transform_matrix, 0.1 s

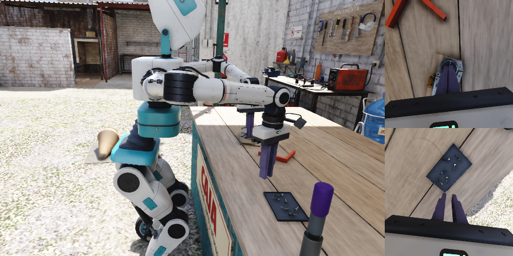R 432 -436 87, 0 0 -100, -82 -57 0, 17. L 495 56 54, 5 -6 -100, -99 -16 -4, 1. Base. Camera 166 -1172 479, 2 95 -31, 100 -2 3
right matrix: 0.572 -0.820 0.001 0.432 -0.820 -0.572 0.000 -0.436 0.001 -0.001 -1.000 0.087; gripper: 0.017
left matrix: 0.153 -0.987 0.050 0.495 -0.986 -0.156 -0.060 0.056 0.067 -0.040 -0.997 0.054; gripper: 0.001
base: 0.000 0.000 0.000

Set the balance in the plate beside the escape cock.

right matrix: 0.572 -0.820 0.001 0.432 -0.820 -0.572 0.000 -0.436 0.001 -0.001 -1.000 0.086
left matrix: 0.153 -0.987 0.049 0.496 -0.986 -0.156 -0.059 0.056 0.066 -0.040 -0.997 0.053; gripper: 0.014
